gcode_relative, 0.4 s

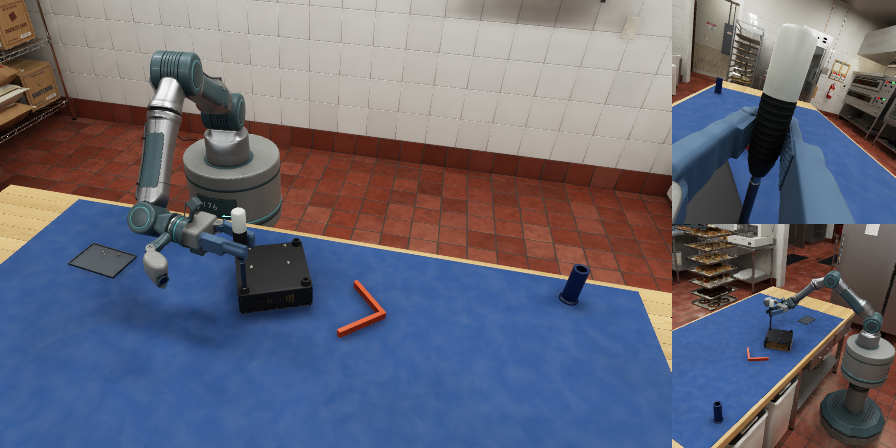R 683 335 214, 16 99 -1, 99 -16 0, 26. Base. Camera 1429 695 884, -79 -17 -59, -23 97 3

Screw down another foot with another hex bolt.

G91 G1 X-0.2 Y-1.5 Z-1.4 A0.0 B0.0 C0.0 S0.0
